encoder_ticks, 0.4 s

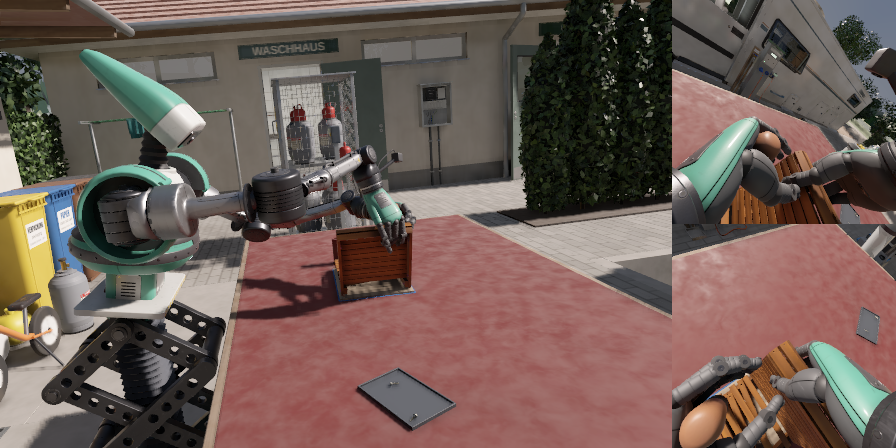R joints 104 13 -85 68 72 -93 126, 635 -3 163, 5 44 -89, 38 -84 -39, 0, tips 28 49 123, 18 75 123, 3 53 126, -12 53 120, -28 103 103. L joints 59 29 -38 79 98 -38 31, 668 18 192, -6 -97 -25, -100 6 -1, 42, tips 11 -6 124, 21 -62 126, 4 -63 125, -13 -63 121, -28 -65 109. Torso joints 180. Base. Camera 358 -1144 481, 12 97 -22, 99 -14 -9
3231,2194,1077,2819,2870,984,3483,0,28,49,123,18,75,123,3,53,126,-12,53,120,-28,103,103,2715,2374,1610,2941,3158,1620,2401,42,11,-6,124,21,-62,126,4,-63,125,-13,-63,121,-28,-65,109,180,0,0,2048

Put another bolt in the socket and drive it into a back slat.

3238,2165,1069,2799,2867,980,3463,0,23,87,98,20,55,120,5,34,117,-12,54,121,-28,103,103,2698,2394,1550,3016,2966,1772,2623,27,15,-32,124,21,-62,125,4,-63,125,-13,-63,121,-28,-65,109,180,0,0,2048
